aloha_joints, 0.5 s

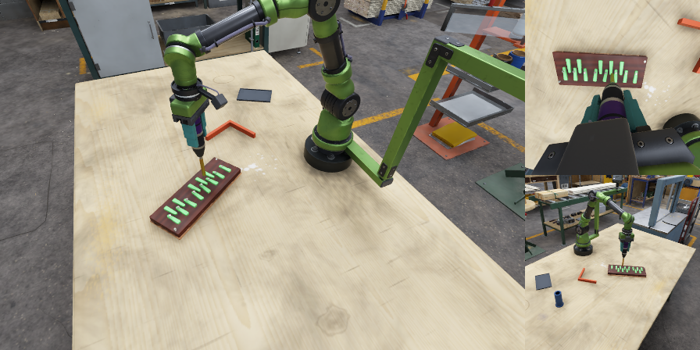R joints -5 20 -10 90 -21 83 13, 431 -25 962, 0 0 -100, -67 -74 0, 37. Camera 520 583 1430, -29 -63 -72, -91 41 1
[-0.084, 0.344, -0.177, 1.578, -0.361, 1.447, 0.221, 0.39]

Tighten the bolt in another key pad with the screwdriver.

[-0.093, 0.354, -0.183, 1.560, -0.360, 1.456, 0.272, 0.28]
